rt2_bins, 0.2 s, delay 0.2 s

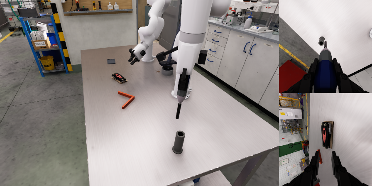R 294 -76 123, 74 33 -58, -54 -23 -81, 30. L 309 689 351, -1 -1 -100, -63 -78 1, 34. Camera 621 1123 645, -26 -79 -56, -95 31 0

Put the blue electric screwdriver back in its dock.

0 128 128 128 128 128 128 169 127 134 115 127 128 132 255
